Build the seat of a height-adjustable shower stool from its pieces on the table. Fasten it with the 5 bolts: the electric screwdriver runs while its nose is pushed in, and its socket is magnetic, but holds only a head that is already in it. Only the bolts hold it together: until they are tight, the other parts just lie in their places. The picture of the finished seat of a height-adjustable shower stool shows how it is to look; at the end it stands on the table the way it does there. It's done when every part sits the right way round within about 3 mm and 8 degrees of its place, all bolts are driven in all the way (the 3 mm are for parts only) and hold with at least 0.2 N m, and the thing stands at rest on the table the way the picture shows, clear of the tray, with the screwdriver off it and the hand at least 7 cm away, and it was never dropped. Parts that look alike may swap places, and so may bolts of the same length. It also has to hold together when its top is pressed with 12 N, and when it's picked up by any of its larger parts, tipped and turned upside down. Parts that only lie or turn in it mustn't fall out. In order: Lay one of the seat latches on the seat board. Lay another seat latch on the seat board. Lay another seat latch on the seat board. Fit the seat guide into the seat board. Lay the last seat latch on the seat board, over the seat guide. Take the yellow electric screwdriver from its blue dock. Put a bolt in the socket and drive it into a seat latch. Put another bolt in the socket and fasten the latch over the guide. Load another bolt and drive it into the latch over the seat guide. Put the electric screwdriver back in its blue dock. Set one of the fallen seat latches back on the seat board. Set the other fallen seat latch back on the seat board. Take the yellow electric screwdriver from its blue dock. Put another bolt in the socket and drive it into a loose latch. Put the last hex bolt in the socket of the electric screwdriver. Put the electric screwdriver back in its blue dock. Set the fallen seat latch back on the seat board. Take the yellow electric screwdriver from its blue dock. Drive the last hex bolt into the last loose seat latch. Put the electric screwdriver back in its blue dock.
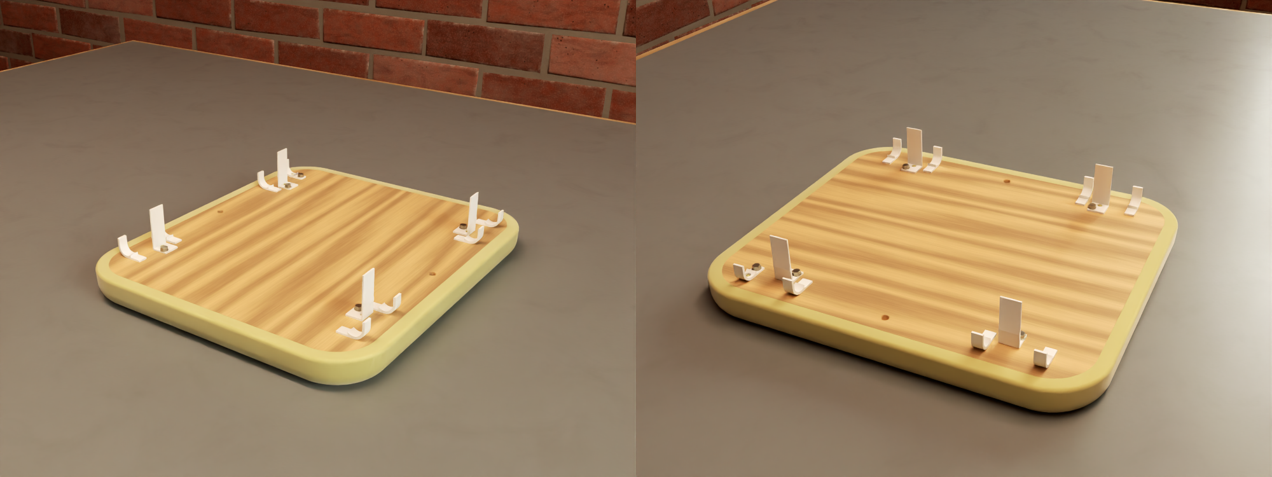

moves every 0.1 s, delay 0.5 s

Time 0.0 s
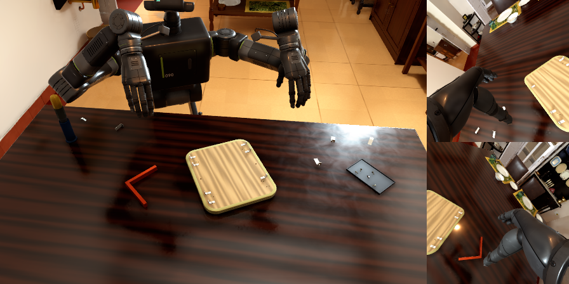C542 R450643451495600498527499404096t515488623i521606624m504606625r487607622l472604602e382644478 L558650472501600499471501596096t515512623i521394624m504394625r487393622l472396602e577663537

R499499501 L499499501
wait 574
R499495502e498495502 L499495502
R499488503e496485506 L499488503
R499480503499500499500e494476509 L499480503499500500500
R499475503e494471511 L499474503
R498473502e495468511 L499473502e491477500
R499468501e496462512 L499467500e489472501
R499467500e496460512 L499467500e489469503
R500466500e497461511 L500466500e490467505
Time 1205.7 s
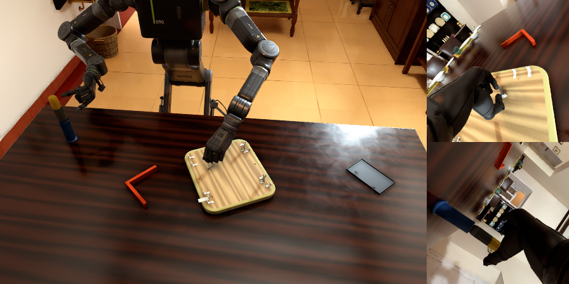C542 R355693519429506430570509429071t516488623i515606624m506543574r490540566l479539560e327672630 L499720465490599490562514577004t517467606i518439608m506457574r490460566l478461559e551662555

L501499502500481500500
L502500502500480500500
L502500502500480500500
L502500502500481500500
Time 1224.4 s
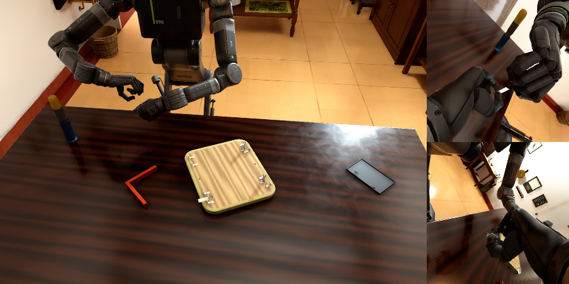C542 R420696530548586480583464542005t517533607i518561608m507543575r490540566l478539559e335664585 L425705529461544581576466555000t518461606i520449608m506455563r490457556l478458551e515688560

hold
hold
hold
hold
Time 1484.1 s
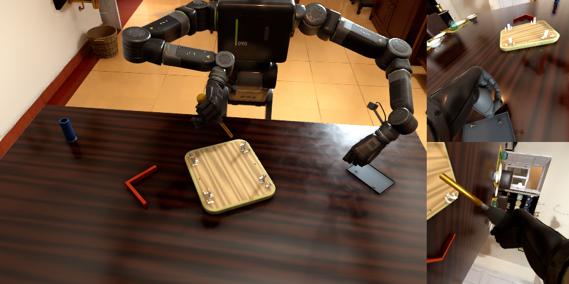C542 R485669456424550459544494411000t516552619i525551626m505539619r490538573l478536570e434627511 L619712459474593526576503565000t517459606i519449607m507456565r490458557l478459553e667650532

R499498501500500498500 L450490503509490508500
L450493503510490509500
L450490503510489510500
R500498502 L452488504509489510500
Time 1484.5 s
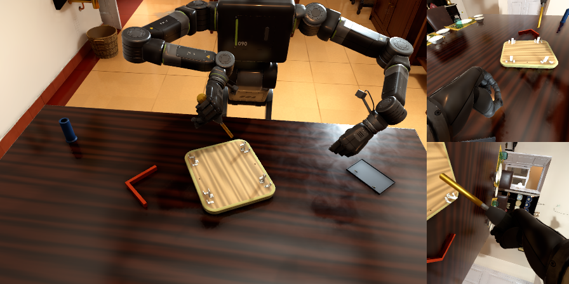C542 R485669456424550459544494411000t516552619i525551626m505539619r490538573l478536570e434627511 L602699459463587533568501574000t517459606i519449607m507456565r490458557l478459553e667647529

L452489504509489511500
L453493503510489512500
L455501503510489512500e487511487
L457509503510489513500
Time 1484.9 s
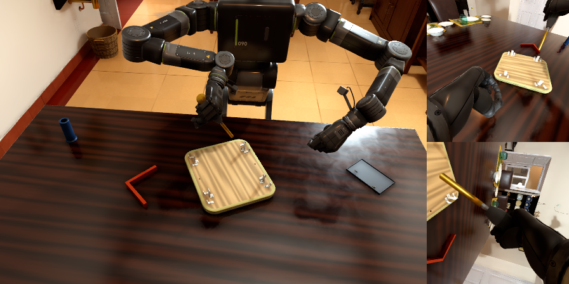C542 R485669456424551459544494411000t516552619i525551626m505539619r490538573l478536570e434626511 L581694460449577538557497582000t517459606i519449607m507456565r490458557l478459553e664650524

R510502499 L462517503510489513500
R523507498 L466523503510489513500
R532512497 L470529503509490513500
R534515497500499499500 L472533503509491513500
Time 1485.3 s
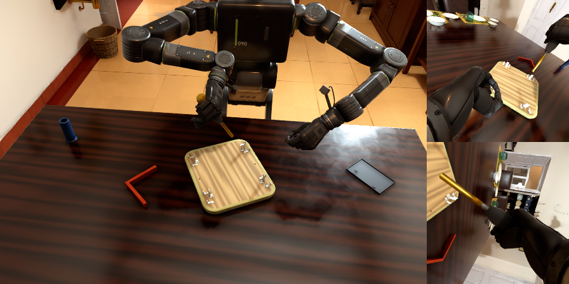C542 R485669456424551459544494411000t516552619i525551626m505539619r490538573l478536570e434626511 L561690461432562538544493590000t517459606i519449607m507456565r490458557l478459553e659654519

R526515499e525509487 L479529503507492511500
R516515501 L485520502505494507500
R507508502 L492510502503497504500
R501503502
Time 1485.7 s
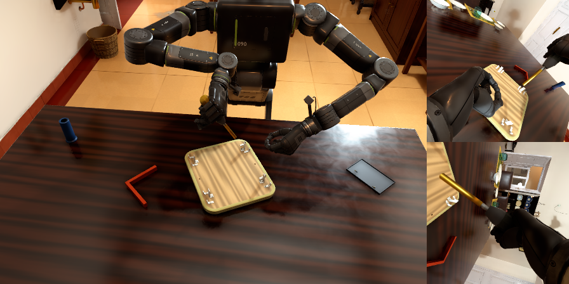C542 R489670455425551459544493411000t516552619i525551626m505539619r490538573l478536570e438628508 L544696462416543535531486594000t517459606i519449607m507456565r490458557l478459553e652662515

hold
hold
hold
hold
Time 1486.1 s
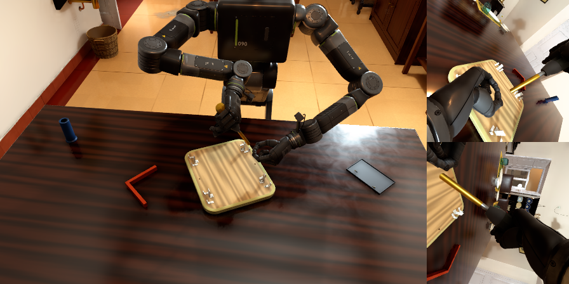C542 R501677454425551458545493411000t516552619i525551626m505539619r490538573l478536570e448632502 L534708463408525529524480595000t517459606i519449607m507456565r490458557l478459553e644676518

hold
hold
hold
hold
hold
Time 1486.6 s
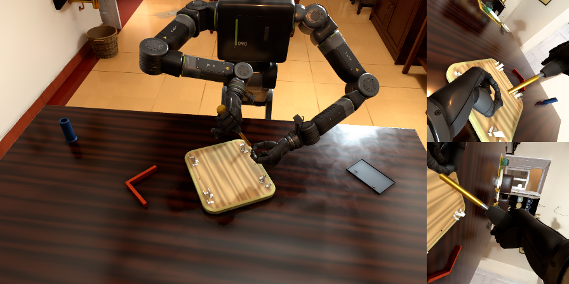C542 R501678454425551458545493411000t516552619i525551626m505539619r490538573l478536570e449633502 L533709463407524528524479595000t517459606i519449607m507456565r490458557l478459553e643678519

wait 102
R496496501 L504500500499501499500t501494496i501506496r500500501
R486490502 L515501499496503496500t502489493i502510493
R476484503 L528502497493506493500m500499499r499499499l500500499
R468479505 L538504497491509491500t502486491i503513492
R468478505501501500500e472485518 L543505497490510490500t502488493i502511493m500499498r500499498l500499498e515491509
R476482504 L544505496489510490500t502486491i502513492
R485488502 L544505494489510490500t502487492i503512492
R493494501 L545507495489511490500t501492495i501506496m499501504r500502502l500501501
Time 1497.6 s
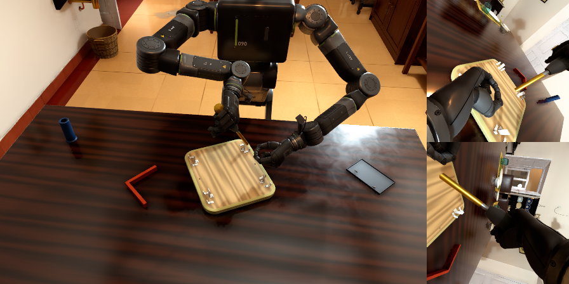C542 R497676454425551458545493411000t516552619i525551626m505539619r490538573l478536570e446632503 L538710462409528530526481595000t518459606i519449607m507456565r490458558l478459553e644678520

R498496501 L545507496489511490500t501499499i500498499m499501506r500501504l501501504
L544507498489510489500t500503500i499494500m500501510r500501506l501503508e511487502
L544506498489510489500i499495501r500501505
L546506497489510489500t500503501m500500505
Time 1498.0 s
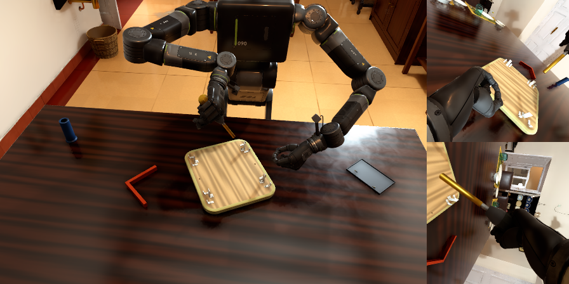C542 R486669456425551459545494411000t516552619i525551626m505539619r490538573l478536570e435627510 L556713460419546537537491593000t518459606i520449607m507455563r490457556l478458551e650675524

L545507497490511490500r500500502l500500502
L543506497489511490500t500501500i500499500r500500502
L542505497489510490500t500501500r500500502
L542504497489510489500
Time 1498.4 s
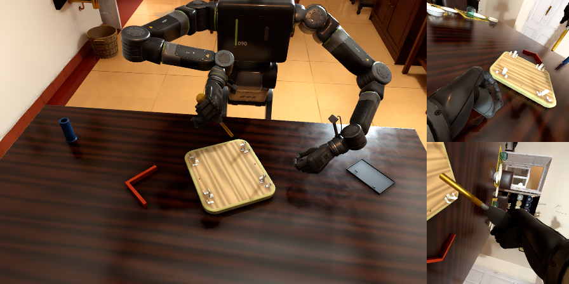C542 R485668456424551459544494411000t516552619i525551626m505539619r490538573l478536570e433626511 L573716459431561539548498588000t518460606i519446607m506456569r490458560l479460555e654671526

L543505498489510489500t500501500r500501501e506489500
L542505498489510489500
L542506498490510489500t500501500i500499500
L542506498490510490500
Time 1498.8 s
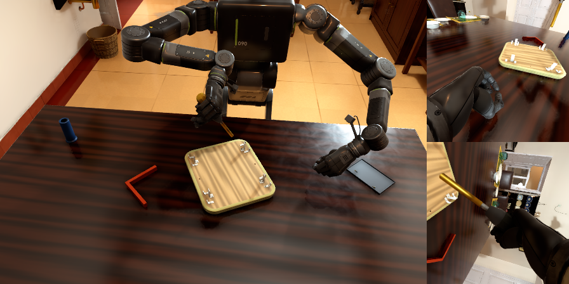C542 R485668456424551459544494411000t516552619i525551626m505539619r490538573l478536570e433626511 L595720457449578537563504578000t518463606i518443608m506456574r490459564l479461560e657667527

L541507498490510490500t500501500
L540507498489510490500
L535505498491509491500
L527503499493507493500
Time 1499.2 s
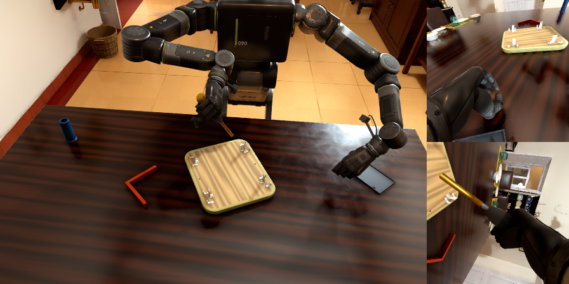C542 R485668456424551459544494411000t516552619i525551626m505539619r490538573l478536570e433626511 L615723455468590529574505567000t518463606i519443608m506456574r490460566l479461560e660663528

L517501500495504495500
L507500501
L501499501
hold
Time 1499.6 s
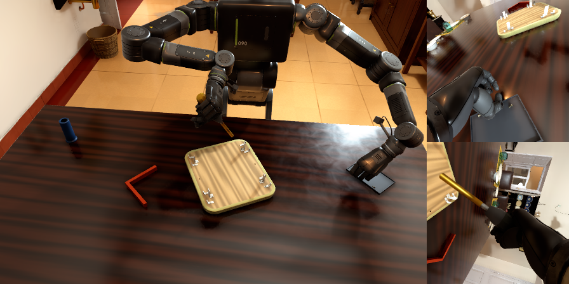C542 R485668456424551459544494411000t516552619i525551626m505539619r490538573l478536570e433626511 L633727453484597519583503555000t517464606i519442608m506456574r490460566l479461560e661661528

hold
hold
hold
hold
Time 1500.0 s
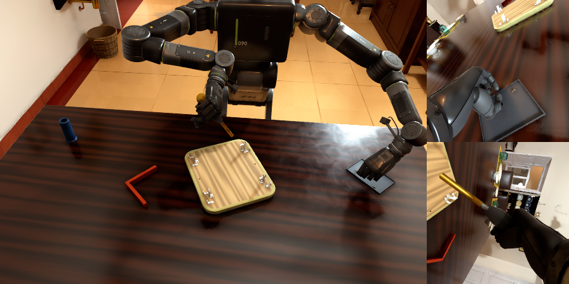C542 R485668456424551459544494411000t516552619i525551626m505539619r490538573l478536570e433626511 L639728453491599514586501551000t517464606i519442608m506456574r490460566l479461560e661661528

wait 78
L498499504498498500500t500501500i500499500
L496501510494494499500
L494502516491491499500t500501500e521486531
L491503519488489499500t500501500
L491504518489489499500
L493505513492492500500
L496507508495495500500
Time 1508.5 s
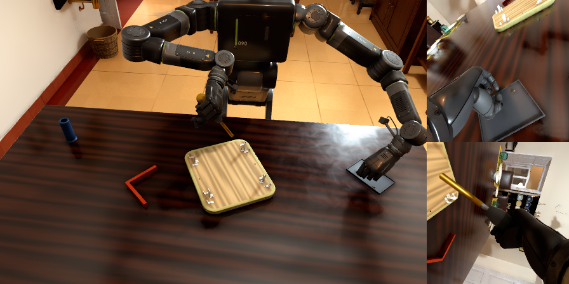C542 R485668456424551459544494411000t516552619i525551626m505539619r490538573l478536570e433626511 L639728453491599512585502553001t517465606i519441608m506456574r490460566l479461560e662660529

L498509503
L499507501
hold
L499500501
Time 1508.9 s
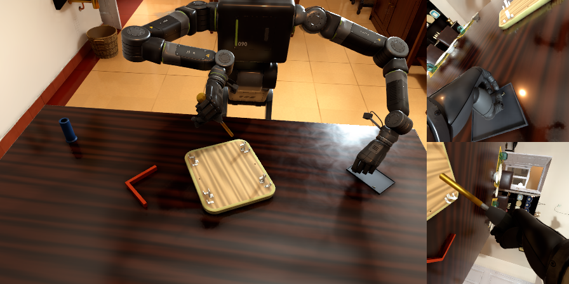C542 R485668456424551459544494411000t516552619i525551626m505539619r490538573l478536570e433627511 L636730460492600496576509564002t517466606i519441608m506456574r490460566l479461560e670654543

hold
hold
hold
Lt500496500i500505500
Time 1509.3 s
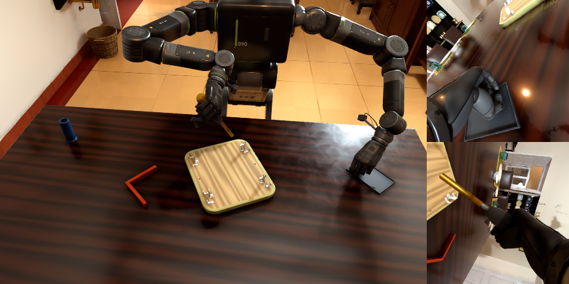C542 R485668456424551459544494411000t516552619i525551626m505539619r490538573l478536570e433627511 L635733461492599492574511566002t517466606i519441608m506456574r490460566l479461560e671653545

Lt500495500
L500499501i500505500
Li501505499
Lt500502499i500502498
Lt501500498i501502498m500500497r500499498l500500498
Lt501498498i501503498r500500497
Li500502500m500500497r500500497l501500497
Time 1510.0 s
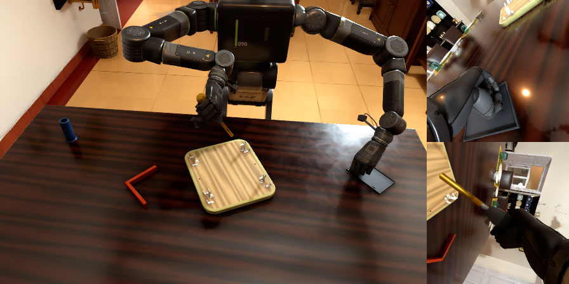C542 R485668456424551459544494411000t516552619i525551626m505539619r490538573l478536570e433627511 L635734461492599492575511566000t517463606i519444608m506456574r490460566l479461560e671654545

Li500502500m500500497r500500497
Ll500499498
Lm500500498r500499499
hold
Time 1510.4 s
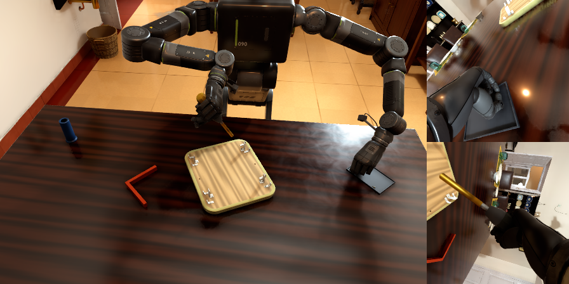C542 R485668456424551459544494411000t516552619i525551626m505539619r490538573l478536570e433627511 L635734461492599492575511566000t517464606i519446607m506456573r490460565l479461559e671654545

hold
Lt500498500
hold
hold
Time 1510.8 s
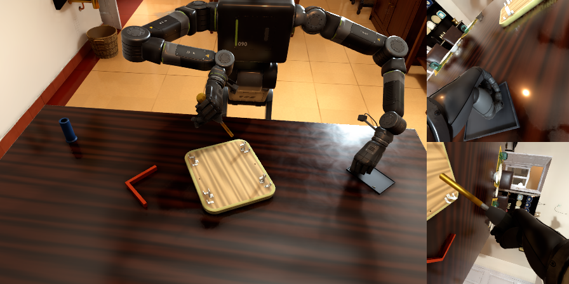C542 R485668456424551459544494411000t516552619i525551626m505539619r490538573l478536570e433627511 L635734461492599492575511566000t518463606i519447608m506456569r490460561l479461556e671654545

L500499500
L502497499
L505496499500498500500
L505497499500494500500i500502499
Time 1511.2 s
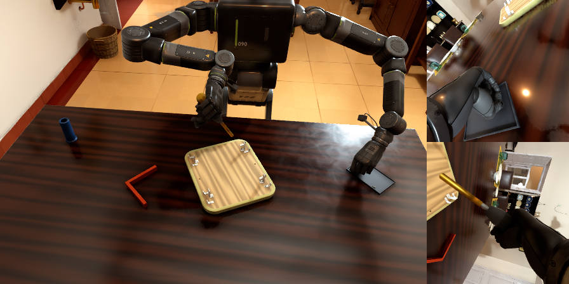C542 R485668456424551459544494411000t516552619i525551626m505539619r490538573l478536570e433627511 L635734461492599492575511566000t518463605i519447608m506456568r490459561l479460555e671654545

L504498500501489500500i500502499
L499498501500501500500t500499500
L498498501
Li500502499
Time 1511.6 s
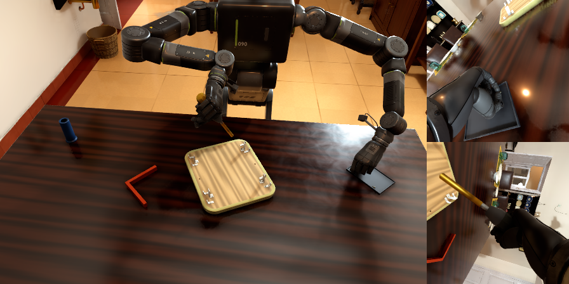C542 R485668456424551459544494411000t516552619i525551626m505539619r490538573l478536570e433627511 L636734461492599493575511566000t518462606i519447608m506456568r490459561l479460555e671654545

hold
Lt500498499
hold
hold
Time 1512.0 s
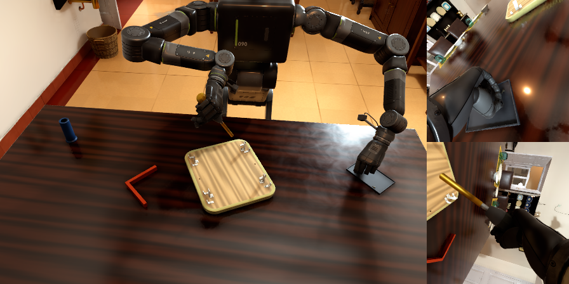C542 R485668456424551459544494411000t516552619i525551626m505539619r490538573l478536570e433627511 L637733460492599493570511570000t518461606i519448607m507456568r490459561l479460555e671652545

L500498500500495500500
L501498500500489500500
L502499500501487499500
L503499500501486499500
L503498499501484499500
L503499500502483499500
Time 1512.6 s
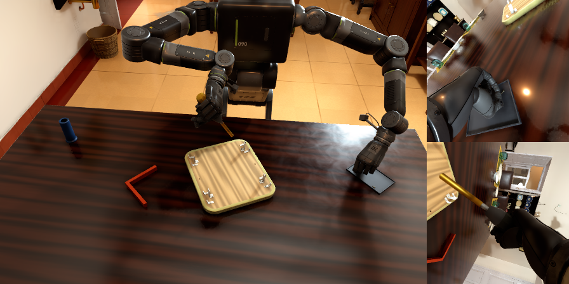C542 R485668456424551459544494411000t516552619i525551626m505539619r490538573l478536570e433627511 L637733460492599493572511568000t518461606i519449607m507456568r490459561l479460555e671653545

L504498499502482499500
L504499499502481500500
L504499499501481500500
L504499499501481500500
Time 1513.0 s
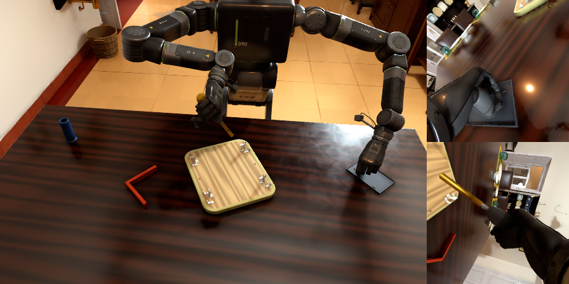C542 R485668456424551459544494411000t516552619i525551626m505539619r490538573l478536570e433627511 L638733460494600493557509582000t518461606i519449607m507456568r490459561l479460555e672650546

L505499499502481499500
L505499499502481499500
L506498498501481499500
L505498499501481499500
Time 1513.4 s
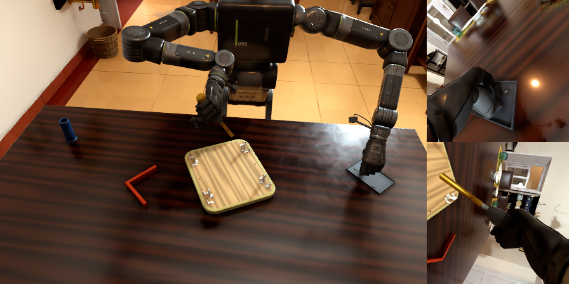C542 R485668456424551459544494411000t516552619i525551626m505539619r490538573l478536570e433627511 L640733460497600494534506594000t518461606i519449607m507456568r490459561l479460555e673647546

L504499499502481500500
L504498499501481500500
L504498499501483499500
L503499499501485499500
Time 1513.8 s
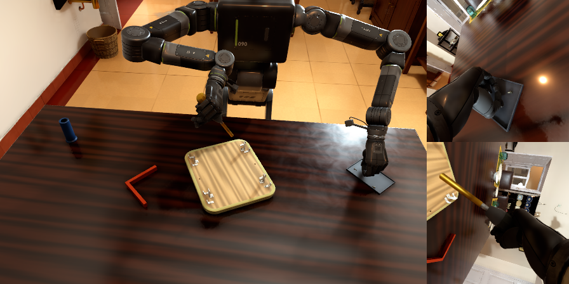C542 R485668456424551459544494411000t516552619i525551626m505539619r490538573l478536570e433627511 L643733459499600496507504600000t518461606i519449607m507456568r490459561l479460555e673648547

L502500499501489499500
L501501500501494499500
hold
L499500501500499500500
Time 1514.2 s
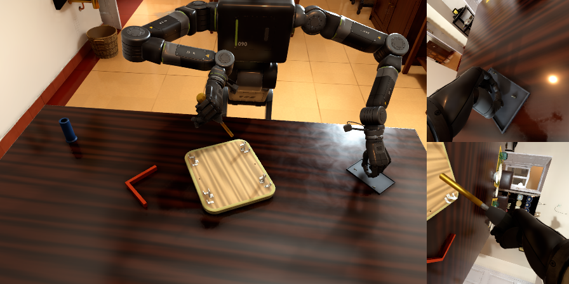C542 R485668456424551459544494411000t516552619i525551626m505539619r490538573l478536570e433627511 L645733459500600498480502598000t518461606i519449607m507456568r490459561l479460555e672652547

hold
hold
hold
hold
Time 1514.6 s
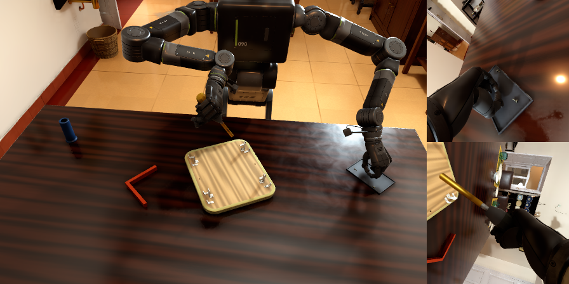C542 R485668456424551459544494411000t516552619i525551626m505539619r490538573l478536570e433627511 L646734458501600499467501594000t518461606i519449607m507456568r490459561l479460555e671656546

Lt500499500i500501500
Lt500501500i500498500m500500502r500500502l500500501
Lt500503500i499494500m500500505r499500503l501501503
Lt500504500i499493500m500500505
Lt500503501m500501503r500500502l500501502
Lm500500502r500500502l500500502
hold
Lr500501501
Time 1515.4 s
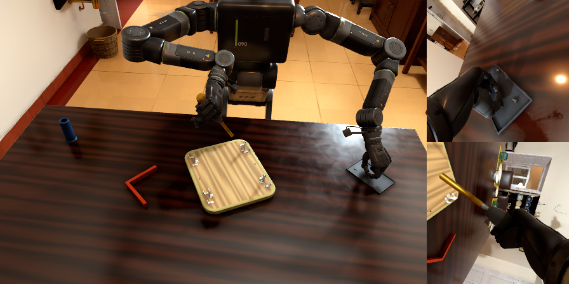C542 R485668456424551459544494411000t516552619i525551626m505539619r490538573l478536570e433627511 L646734458501600499466501594000t518461606i519447608m507456569r490459562l478460556e670656546

L499496501
L499491501
L503487502
L510488504
L514491506
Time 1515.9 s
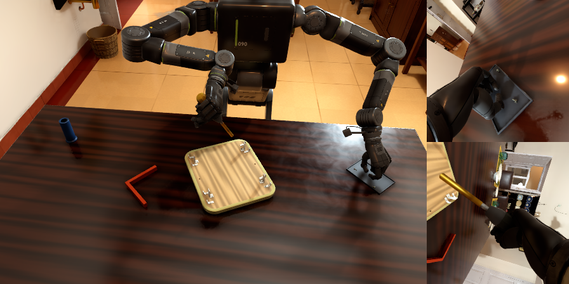C542 R485668456424551459544494411000t516552619i525551626m505539619r490538573l478536570e433627511 L646734458501600499466501594001t518465607i518441608m507456574r490459566l479461560e670656546

L514493506
L510495505
L505497503
L501498501
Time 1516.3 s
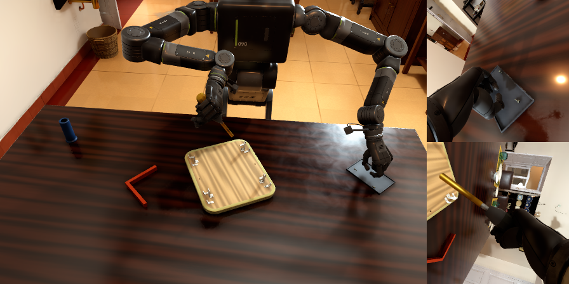C542 R485668456424551459544494411000t516552619i525551626m505539619r490538573l478536570e433627511 L647730459501600499466501594001t518465607i518441608m507456574r490460566l479461560e671654546

hold
hold
hold
hold
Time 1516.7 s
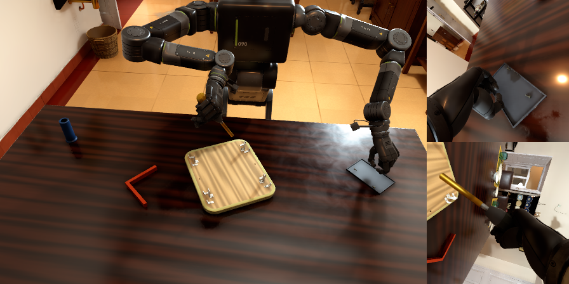C542 R485668456424551459544494411000t516552619i525551626m505539619r490538573l478536570e433627511 L652728461501600499466501594001t518465607i518441608m507456574r490460566l479461560e673648548

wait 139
L498499501500502500500
L495499501500506500500
L493499502500511500500
L490499503499514500500
L489500503499517500500
L487500504499518500500
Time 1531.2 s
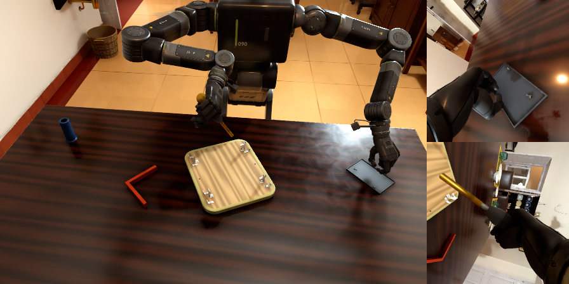C542 R485668456424551459544494411000t516552619i525551626m505539619r490538573l478536570e433627511 L652728460501600499466501594001t518465607i518441608m507456574r490460566l479461560e673648548

L488499503499518501500
L488499504500518501500
L488499503499517500500
L487500503499518500500
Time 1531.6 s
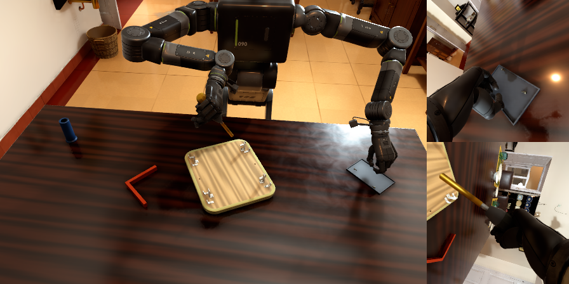C542 R485668456424551459544494411000t516552619i525551626m505539619r490538573l478536570e433627511 L649729461501600499483501598001t518465607i518441608m507456574r490460566l479461560e674646549

L487500503499518500500
L488500503499518501500
L489500504500518500500
L489500503499517500500
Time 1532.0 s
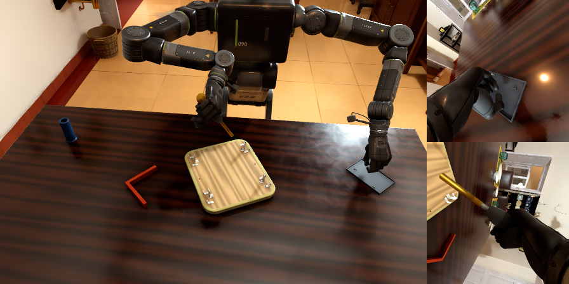C542 R485668456424551459544494411000t516552619i525551626m505539619r490538573l478536570e433627511 L644729462500600498509502600001t518465607i518441608m507456574r490460566l479461560e674644549

L489501503499515500500
L492503502499511500500
L494505501500507500500
L497508501
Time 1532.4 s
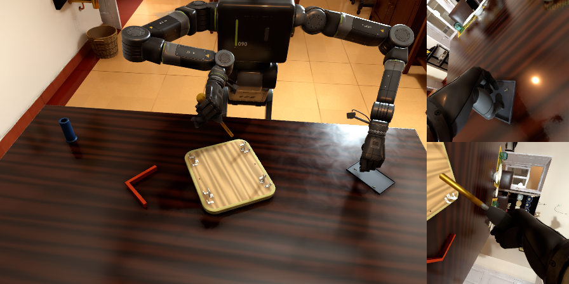C542 R485668456424551459544494411000t516552619i525551626m505539619r490538573l478536570e433627511 L640730463499600497535503594001t518465607i518441608m507456574r490460566l479461560e674644548

L498507501500501500500
L499504502
hold
L500499501
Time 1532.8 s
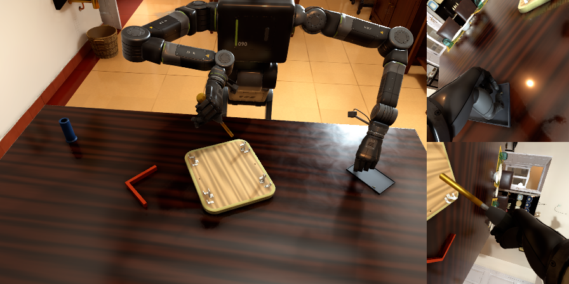C542 R485668456424551459544494411000t516552619i525551626m505539619r490538573l478536570e433627511 L636731463498600496552504585001t518465607i518441608m507456574r490460566l479461560e674645547

hold
hold
hold
L499498500
